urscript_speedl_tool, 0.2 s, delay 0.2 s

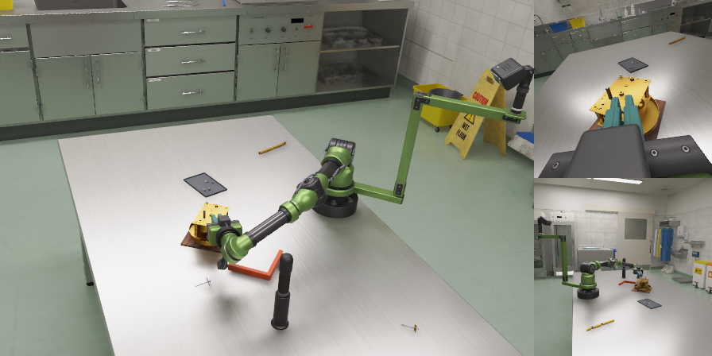R -87 966 1421, -29 20 94, 96 -1 29, 9. Camera 1079, 3 50 87, 100 -7 0

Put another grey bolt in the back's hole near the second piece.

speedl(in_tool([0.000, 0.000, 0.000, 0.00, 0.00, 0.00]), a=5)
rq_move(235)
